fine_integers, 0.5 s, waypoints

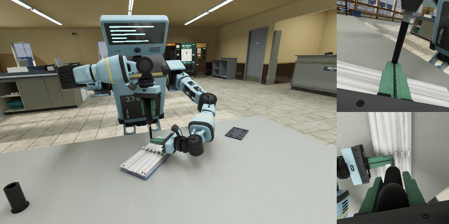R 465 0 234, 1 0 -100, -58 -81 -1, 34. L 472 8 92, -64 -76 -9, -77 64 0, 2. Base. Camera 1173 -84 474, -92 23 -32, 25 97 -4
46475,-37,23379,-29884,9652,-211,3405,47157,814,9174,7176,-15443,6615,161,0,0,0

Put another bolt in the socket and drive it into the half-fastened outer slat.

46499,-167,23064,-29913,9662,-290,22,47159,892,9360,7156,-15389,6641,37,-50,-25,-2
